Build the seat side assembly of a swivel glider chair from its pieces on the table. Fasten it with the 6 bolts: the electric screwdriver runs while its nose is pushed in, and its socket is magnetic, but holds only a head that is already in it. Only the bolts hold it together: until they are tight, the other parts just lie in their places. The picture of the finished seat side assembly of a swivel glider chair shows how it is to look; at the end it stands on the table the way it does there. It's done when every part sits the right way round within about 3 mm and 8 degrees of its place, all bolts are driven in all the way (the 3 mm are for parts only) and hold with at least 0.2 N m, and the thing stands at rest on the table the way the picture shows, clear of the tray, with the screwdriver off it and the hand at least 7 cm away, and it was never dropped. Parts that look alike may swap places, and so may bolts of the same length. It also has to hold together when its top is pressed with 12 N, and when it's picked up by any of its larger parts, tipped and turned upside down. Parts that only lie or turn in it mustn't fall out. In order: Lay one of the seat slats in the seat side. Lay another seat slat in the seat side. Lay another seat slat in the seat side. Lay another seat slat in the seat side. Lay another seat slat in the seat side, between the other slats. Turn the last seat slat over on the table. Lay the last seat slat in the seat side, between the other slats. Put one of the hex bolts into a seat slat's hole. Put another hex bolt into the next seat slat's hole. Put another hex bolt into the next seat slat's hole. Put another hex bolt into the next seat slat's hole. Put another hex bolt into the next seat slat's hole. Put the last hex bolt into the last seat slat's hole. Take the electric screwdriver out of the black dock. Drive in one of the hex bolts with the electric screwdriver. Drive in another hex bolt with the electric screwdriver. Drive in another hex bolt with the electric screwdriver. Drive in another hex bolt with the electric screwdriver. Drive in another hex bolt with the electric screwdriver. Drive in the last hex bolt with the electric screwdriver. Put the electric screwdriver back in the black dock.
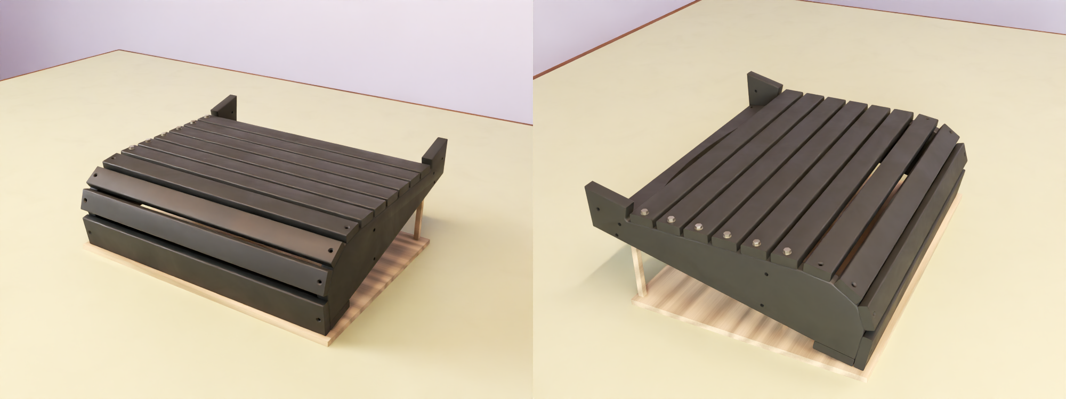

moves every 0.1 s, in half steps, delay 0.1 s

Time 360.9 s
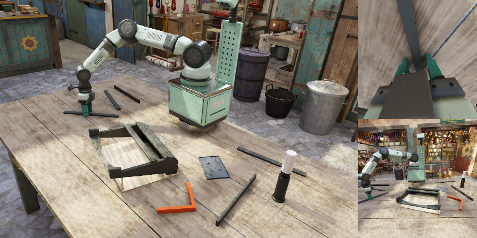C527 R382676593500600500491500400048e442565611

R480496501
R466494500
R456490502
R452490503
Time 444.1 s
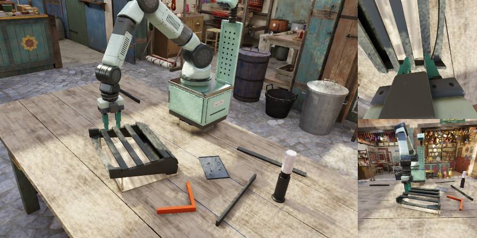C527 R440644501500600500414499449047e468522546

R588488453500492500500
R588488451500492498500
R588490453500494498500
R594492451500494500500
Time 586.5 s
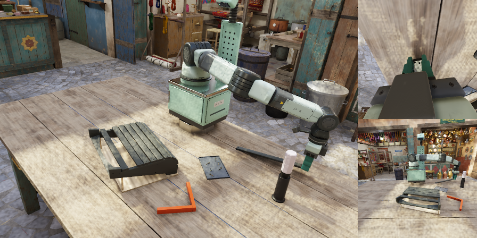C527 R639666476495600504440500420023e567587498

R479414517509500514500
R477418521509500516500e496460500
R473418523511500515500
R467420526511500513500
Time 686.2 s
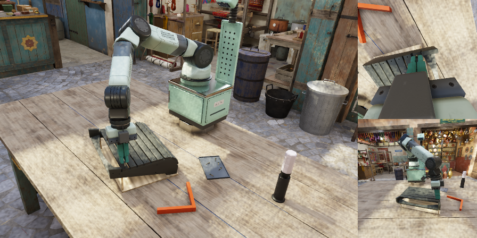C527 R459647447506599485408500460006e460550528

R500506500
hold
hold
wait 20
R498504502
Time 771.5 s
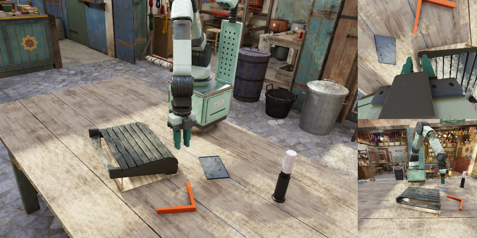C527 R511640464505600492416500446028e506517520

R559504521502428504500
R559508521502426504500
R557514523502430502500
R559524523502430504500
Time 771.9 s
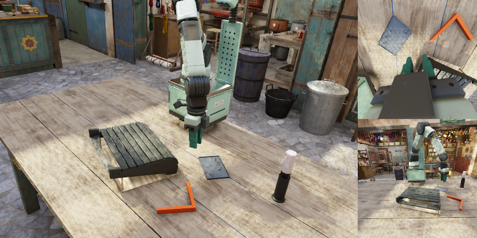C527 R524640469505600497457500410028e508518519

R555538523500434504500
R551550521500438504500
R547558518500442502500
R545564516500444502500
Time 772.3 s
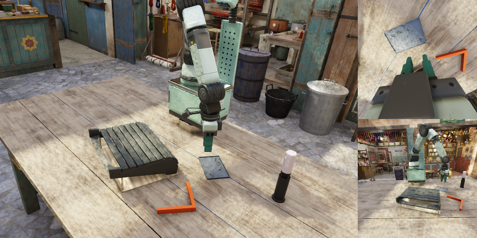C527 R536648473503600500506500400028e512522513

R543566516498444502500
R541562516498446502500
R537556514498452502500
R533550512498460502500
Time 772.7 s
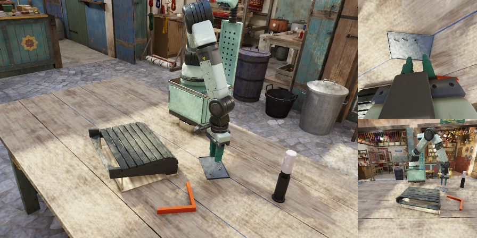C527 R546662477501600501547500412028e520531505

R522540507498474502500
R512532503498486502500
R504520502
R500508500
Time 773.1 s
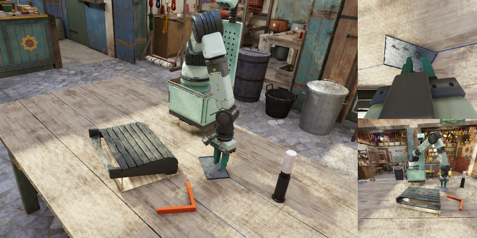C527 R551672479500600500565500424028e528538501

R500502500
hold
hold
hold
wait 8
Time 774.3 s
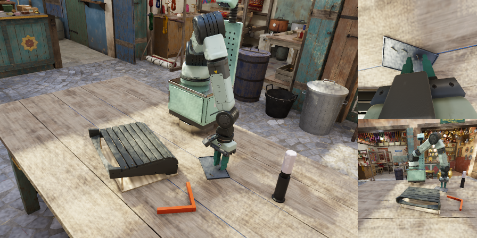C527 R551673479500600500565500424028e529539500

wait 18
R500502500500498500485
R500504498
R500508498500498500500
R500510500
R500512500500498500500
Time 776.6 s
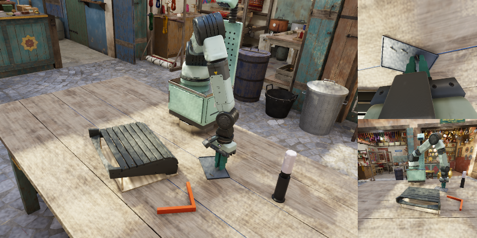C527 R551674478500600500566500425013e529539500

R500510500
R500508500
R500506500
R500506500
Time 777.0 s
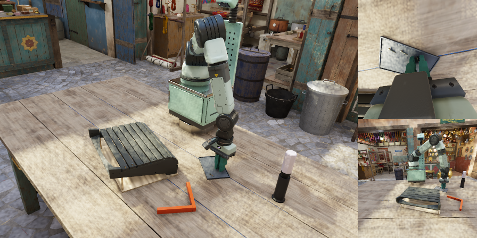C527 R551676478500600500567500426013e530541499

R502504500
R502504500
R500500500
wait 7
R500498500500500500494
hold
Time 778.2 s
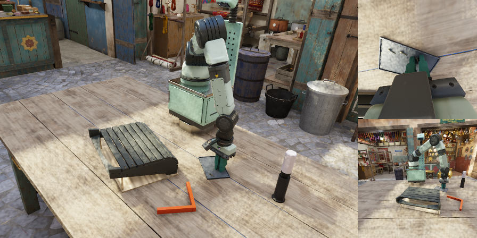C527 R551676478500600499567500426013e530542499

R500500500
hold
R500500500500500500497
hold
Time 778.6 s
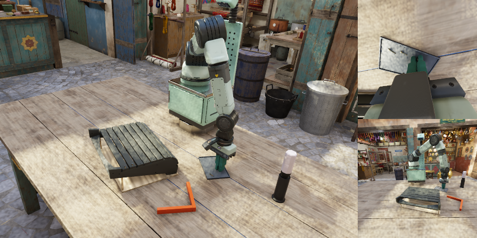C527 R551676478500600499567500426006e530541499

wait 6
R500498500
R498488500500506500500
R496480502500514500500
R492484502500530500500
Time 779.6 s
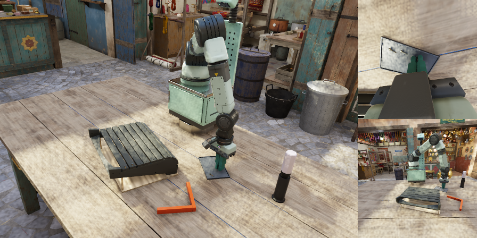C527 R551674478500600499564500423006e530540499

R486494501502548500500
R480500501502562500500
R476500501500570500500
R480500501498566500500
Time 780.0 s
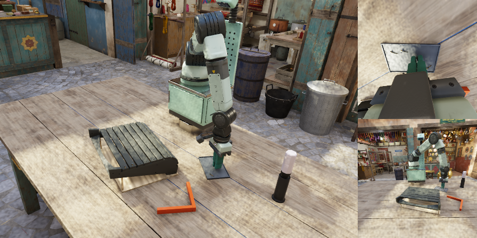C527 R548673479500600500531500405006e529538501

R484500499500554500500
R488506501500536500500
R492510500500522500500
R498510502
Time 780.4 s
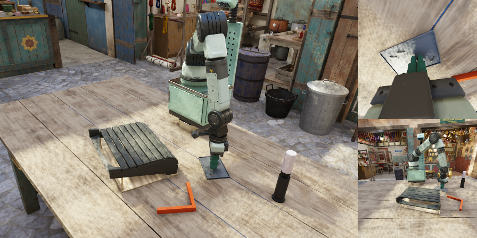C527 R544674479500600500495500400006e531537501

R500508500500502500500
R500506500
R500506500500500500508
hold
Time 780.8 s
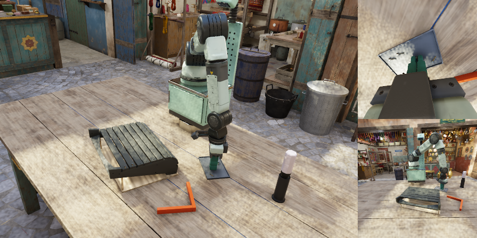C527 R544676479500600500493500400006e532539500

hold
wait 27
R500500500500500500514
R500490502
R498476508
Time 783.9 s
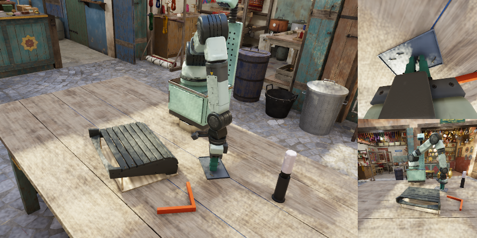C527 R544676479500600500493500400014e532539500

R499468524500498500500
R500470542500496500500
R499476552500494506500
R499482552501494516500
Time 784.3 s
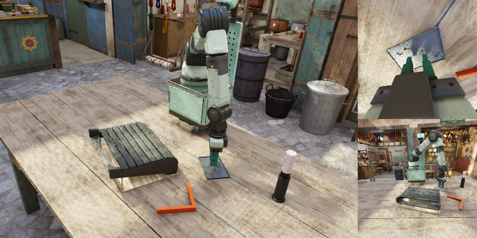C527 R544670484500600500494500400028e533533504

R498488542502494532500
R495492524503492550500
R494494504501492564500
R495494486498494574500e648562538
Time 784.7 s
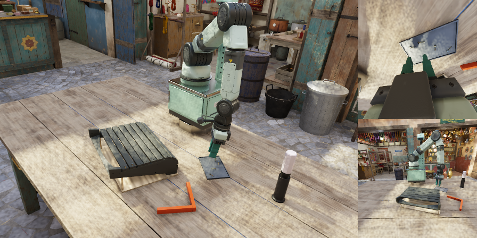C527 R544667493478597500500500400028e556530511

R499492474496496576500
R502492464496494578500
R504494460496494572500
R508496458495496564500
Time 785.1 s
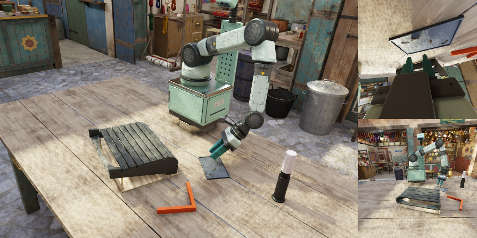C527 R543665488430571497504500400028e583547517

R508502464497496552500
R508512472498498538500
R507520482497498524500
R502522492499498512500
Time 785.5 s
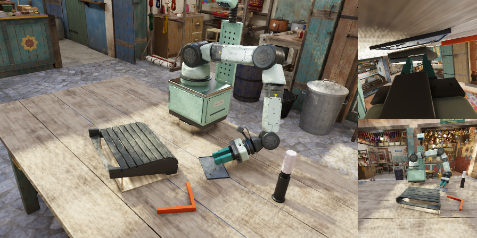C527 R545666480408539494506500400028e593569518

R500518498
hold
hold
hold
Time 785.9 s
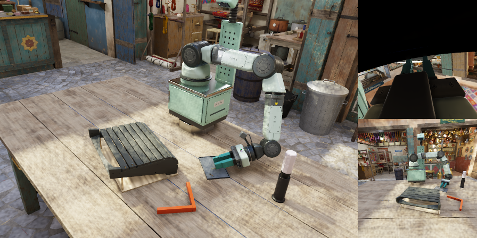C527 R545669479406534493507500400028e594576518

hold
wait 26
R500502500500502500484
R500504498
R502508498500504500500
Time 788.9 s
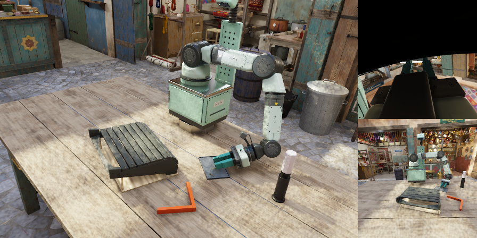C527 R545669479406534494506500400027e594576518

R502508500500504500500
R502510500
R502510500500502500500
R500510500
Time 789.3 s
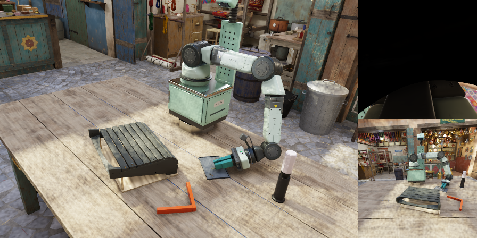C527 R546671479406534496504500400012e594578517

R500508500
R500506500
R500504500
R500504498
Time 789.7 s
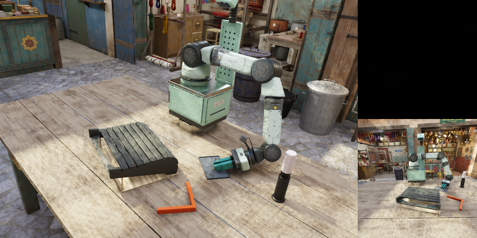C527 R545673479406534497504500400012e593580517

R500504498
R500500500
hold
hold
hold
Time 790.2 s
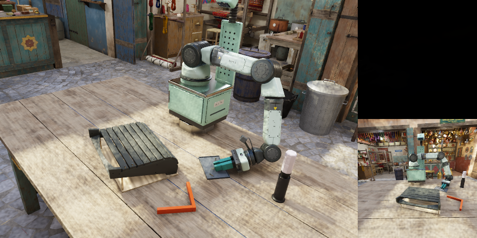C527 R546673479406534497504500400012e593580517

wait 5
R500500500500500500494
hold
hold
hold
hold
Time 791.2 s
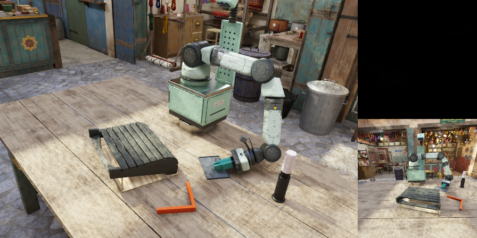C527 R546673479406534497504500400006e593580517

R500500500500500500497
R500500500500500500504
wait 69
R500488500
R498468500500502498500
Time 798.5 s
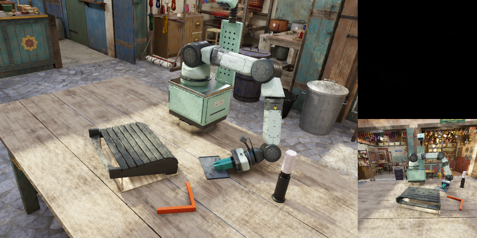C527 R545673479406534497504500400006e593580517

R486448499500506492500
R470434496501512484500
R460424492501518478500
R457422488499522476500
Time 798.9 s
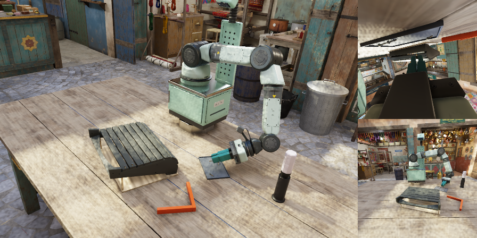C527 R541661478409542502498500400006e590567515

R453426488497522476500
R451430491497522476500
R449438489497524472500
R443448485494528468500
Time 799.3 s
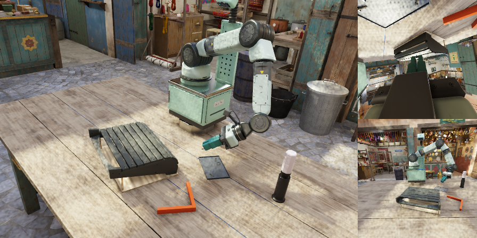C527 R531645476420558515481500402006e575545512

R435462481490530466500
R431480480486532465500
R429492478484534465500
R431500476482534465500
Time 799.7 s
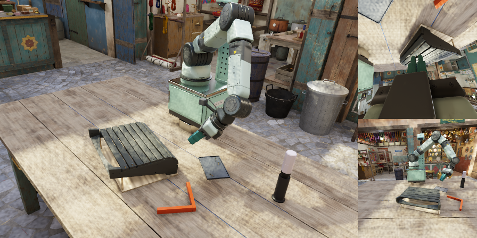C527 R516638472443578526458500409006e554531510

R430504474480532465500
R428504472476532465500
R424506470474534467500e402488503
R426504468472534469500
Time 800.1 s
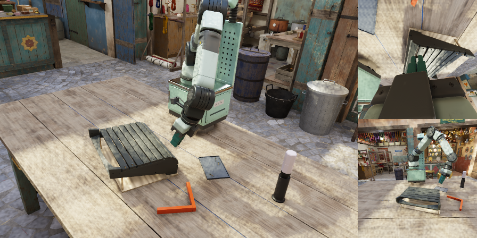C527 R501639466472593522437500422006e531526509

R426504468470534472500
R426504468470534472500
R430504470469532476500
R432504472469532480500
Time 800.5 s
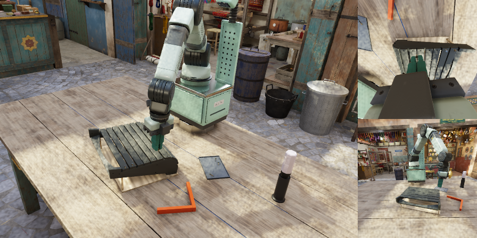C527 R485640459496600505419500441006e510525511

R443502475473526483500
R451500481477522487500
R467504488484514493500
R482512493490508497500
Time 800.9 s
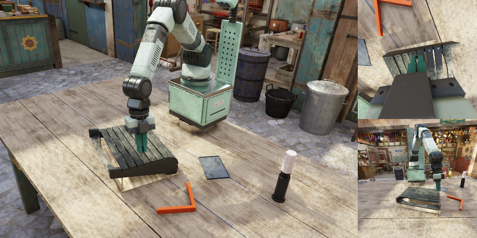C527 R473640455507599486409500458006e494526517

R494512496496504498500
R498506498
hold
hold
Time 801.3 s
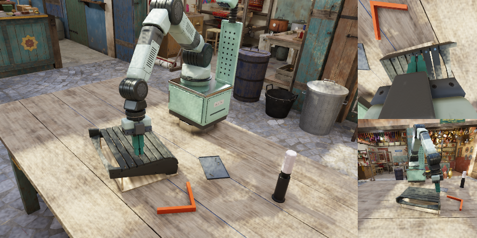C527 R471642454507598483408500460006e491528517

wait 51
R500502500
R500506500
R500510502
R500512502
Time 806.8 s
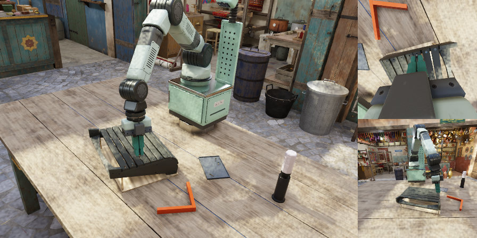C527 R471643454507598483408500460006e491528517

R500512502
R500510502
R500510502
R500512502
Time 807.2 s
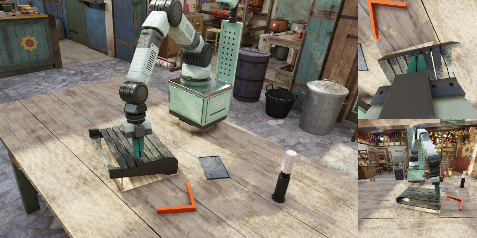C527 R471645454507598483408500460006e490529516

R498512502
R498510500
R500506500
hold
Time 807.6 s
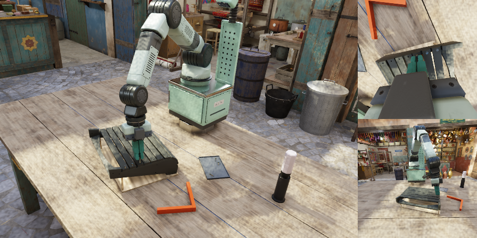C527 R471648455507598483408500460006e489531516

R500500500
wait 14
R500502500
R500506500
R500506500
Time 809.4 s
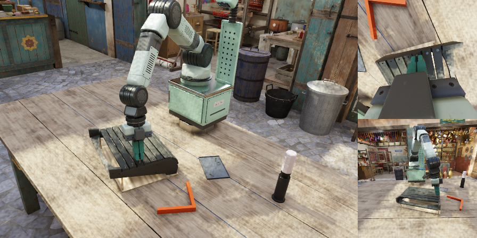C527 R471648455507598483408500460006e489531516

R500504500
R500504500
R500504500
R500504500
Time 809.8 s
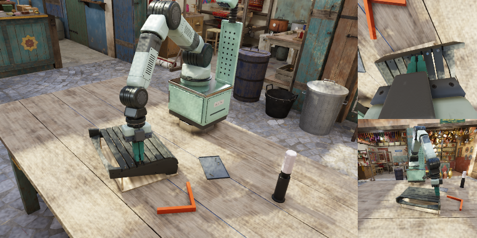C527 R471649455507598483408500460006e489531515

R500504500
hold
R498504500
hold
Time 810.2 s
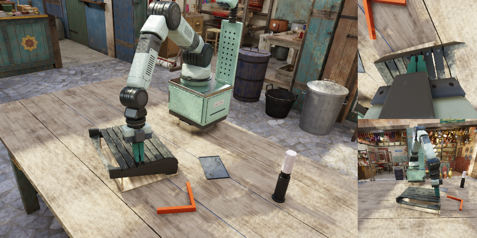C527 R471650455507598483408500460006e489532515

R498504500
R500504502
R502504502
R504502500
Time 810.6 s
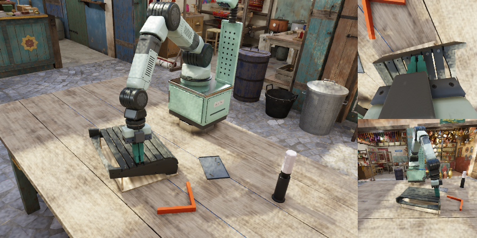C527 R471651455507598483408500460006e488532515

R502502498
R500504498
R498504498
hold
